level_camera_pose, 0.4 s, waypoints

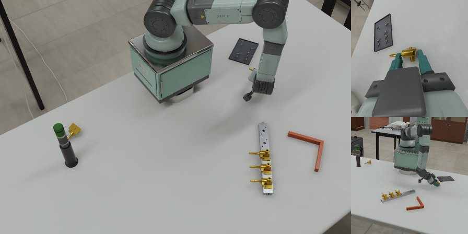R 355 1249 1187, 15 62 77, 87 28 -40, 44. Camera 1276, 0 79 61, 100 0 0
R589812547515562577587528460044

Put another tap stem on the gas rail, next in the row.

R589812547515562577587528460004
